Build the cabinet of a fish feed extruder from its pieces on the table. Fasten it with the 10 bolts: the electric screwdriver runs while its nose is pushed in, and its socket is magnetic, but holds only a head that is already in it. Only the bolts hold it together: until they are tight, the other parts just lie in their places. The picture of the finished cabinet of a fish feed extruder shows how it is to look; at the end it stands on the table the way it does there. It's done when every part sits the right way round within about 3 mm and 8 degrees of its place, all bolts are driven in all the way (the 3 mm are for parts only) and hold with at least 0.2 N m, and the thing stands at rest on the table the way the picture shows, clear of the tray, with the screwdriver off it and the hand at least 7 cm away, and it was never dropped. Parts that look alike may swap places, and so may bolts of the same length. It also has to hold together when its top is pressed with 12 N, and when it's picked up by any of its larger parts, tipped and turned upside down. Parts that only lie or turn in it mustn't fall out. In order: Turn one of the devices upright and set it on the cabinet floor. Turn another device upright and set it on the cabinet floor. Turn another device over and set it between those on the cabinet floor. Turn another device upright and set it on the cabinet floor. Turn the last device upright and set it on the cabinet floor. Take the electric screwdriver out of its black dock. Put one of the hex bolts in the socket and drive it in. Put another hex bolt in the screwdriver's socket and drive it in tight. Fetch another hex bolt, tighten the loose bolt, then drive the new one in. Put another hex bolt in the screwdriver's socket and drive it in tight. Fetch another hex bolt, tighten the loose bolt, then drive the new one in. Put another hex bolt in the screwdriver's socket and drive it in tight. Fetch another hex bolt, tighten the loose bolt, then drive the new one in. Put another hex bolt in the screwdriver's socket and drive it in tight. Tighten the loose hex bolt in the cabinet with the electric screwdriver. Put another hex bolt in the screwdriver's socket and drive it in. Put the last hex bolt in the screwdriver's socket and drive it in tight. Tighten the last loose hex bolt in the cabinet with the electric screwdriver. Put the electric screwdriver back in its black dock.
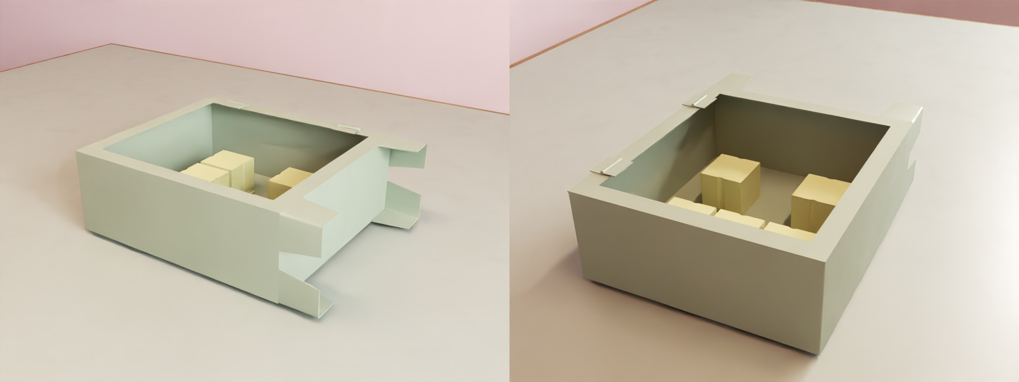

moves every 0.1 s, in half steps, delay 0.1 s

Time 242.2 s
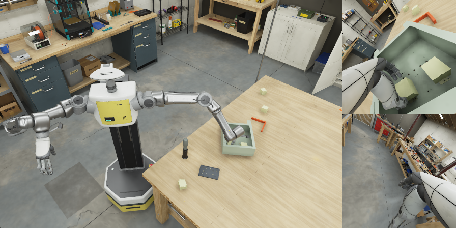C543 R342755440500600502508502400104t509490633i525612635m507613635r489613631e270745498 L618867573490599489493488401057t513486634i526413635m507412636r489456571e553762580

L498424512
L492424504498504504500
L486430491496510510500
L481440475493520518500
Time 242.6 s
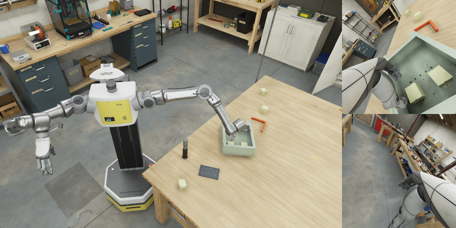C543 R342755440500600502508502400104t509490633i525612635m507613635r489613631e270745498 L618854574489599488492488401057t513486634i526412635m507412636r489456571e552749583

L474456461491528526500
L464472448487536533500
L458482440484540537500
L459488436482544539500
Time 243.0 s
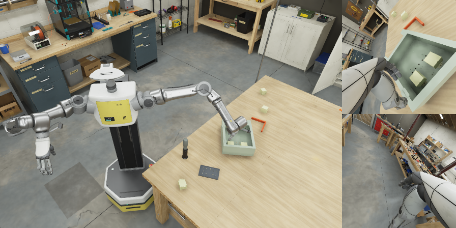C543 R342755440500600502508502400104t509490633i525612635m507613635r489613631e270745498 L610845564467593486474477406057t513486634i526412635m507412636r489456571e551742583

L457490434480546539500t500501500i500499500m500499500
L457494438480546537500
L455496438479544535500
L452500440479544535500
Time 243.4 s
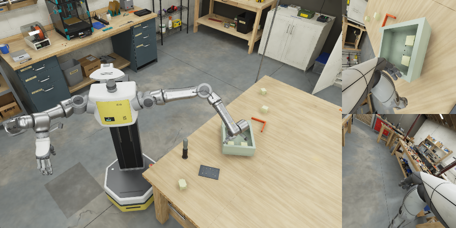C543 R342755440500600502508502400104t509490633i525612635m507613635r489613631e270745498 L600843551439579490455456423059t513486634i526412635m507411636r489456571e552746581

L450506440477546535500
L450510440475546533500
L450512440475546533500
L450512442475546531500
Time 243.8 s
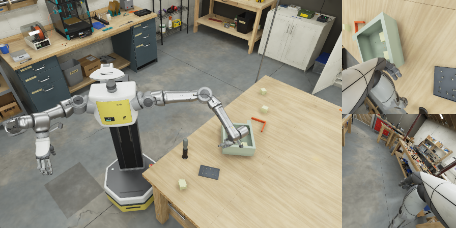C543 R342755440500600502508502400104t509490633i525612635m507613635r489613631e270745498 L589844538421561502447432449059t512487634i526412635m507411636r489456571e553752577

L448512446473546531500t500501500i500499500
L448512446471546529500e499532468
L448512448471546529500
L448512448471546527500
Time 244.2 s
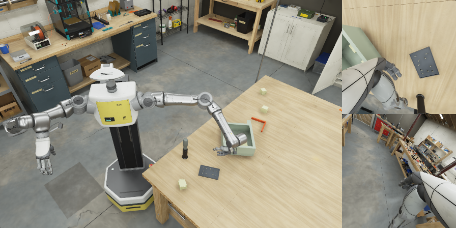C543 R342755440500600502508502400104t509490633i525612635m507613635r489613631e270745498 L577846526413544520452414481060t512487634i526411635m507411636r489456571e553759571

L448512454469544527500m500499500
L448512456469544527500
L450510456469546525500
L450510456467546523500
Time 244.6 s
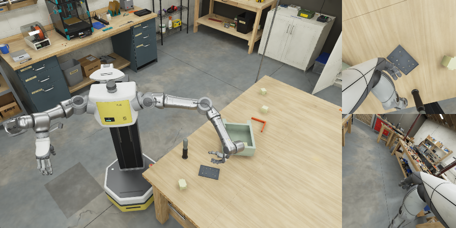C543 R342755440500600502508502400104t509490633i525612635m507613635r489613631e270745498 L566848517415534541469406514060t512487634i526411635m507411636r489456571e553766566

L450510456467546523500t500501500i500499500
L450510456467546523500
L452508456465544523500
L452508458465544523500
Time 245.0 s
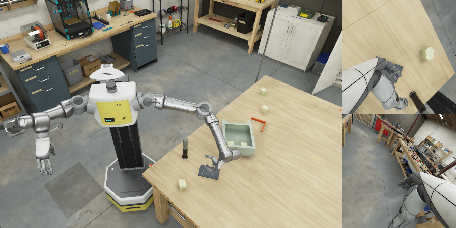C543 R342755440500600502508502400104t509490633i525612635m507613635r489613631e270745498 L557850509427533560494410543061t512488634i526410635m507411636r489456571e551772560

L454508460465544521500t500501500m500499500
L454508462465546519500
L454506460463546518500
L454506460463546520500
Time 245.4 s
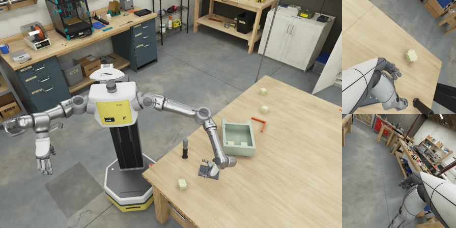C543 R342755440500600502508502400104t509490633i525612635m507613635r489613631e270745498 L548852502444540572524424561062t512489634i526410635m507410635r489456571e549779555

L454506458463544520500i500499500m500499500e483524463
L454506460463544518500
L454504460463544517500
L452504462463544517500
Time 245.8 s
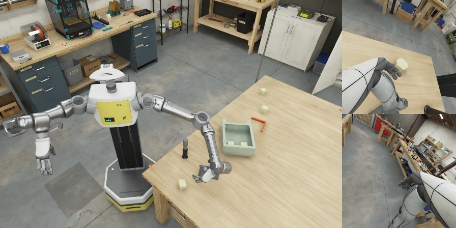C543 R342755440500600502508502400104t509490633i525612635m507613635r489613631e270745498 L540854494462553575554447565063t512489634i526409635m507409635r489456571e547783549

L450504462463544518500t500501500
L450506460461544518500
L450506456461544516500
L448506458461544516500
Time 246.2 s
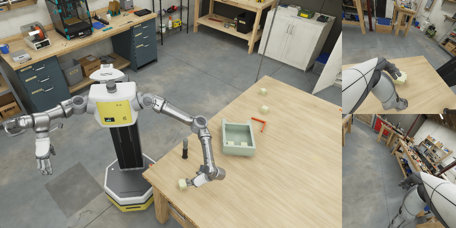C543 R342755440500600502508502400104t509490633i525612635m507613635r489613631e270745498 L531856486477569568579472555064t512489634i526409635m507409635r489456571e544788543

L448504460463542517500i500499500
L455506466467538515500
L463506470473532513500
L473502481482522509500
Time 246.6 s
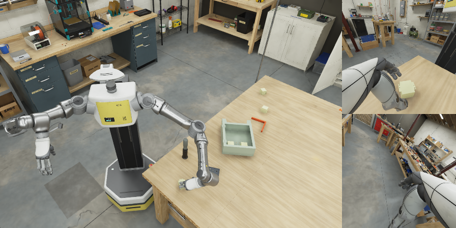C543 R341755440500600502508502400104t509490633i525612635m507613635r489613631e270745498 L522858477487583554594493533065t512490634i526408635m507409635r489456571e539793537

L480500489488514506500
hold
hold
L500498502
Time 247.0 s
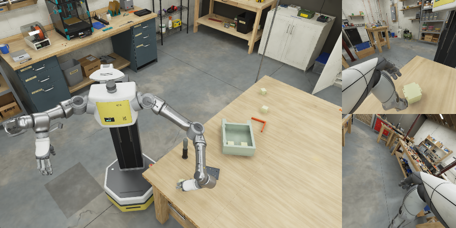C543 R341755440500600502508502400104t509490633i525612635m507613635r489613631e270745498 L519859475488586549597499525065t512490634i526408635m507409635r489456571e537795535

hold
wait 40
L498500504
L496506508
L493516514498500500500
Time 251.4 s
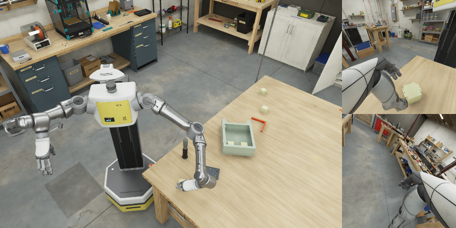C543 R341755440500600502508502400104t509490633i525612635m507613635r489613631e270745498 L519860475488586549597499525065t512490634i526408635m507409635r489456571e537795535

L493528520e498508506
L491538526
L491546530
L491548530
